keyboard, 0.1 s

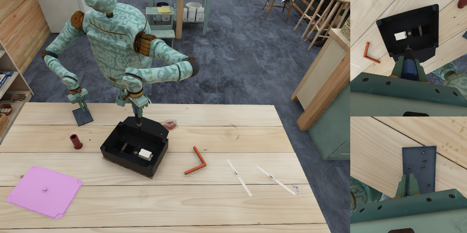R -533 1041 937, 21 95 -24, -74 0 -67, 8. L -143 766 676, -1 100 0, -67 -1 74, 27. Base. Camera 1083, 3 76 65, 100 -4 0

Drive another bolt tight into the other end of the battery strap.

R> f5 w1 L> x27
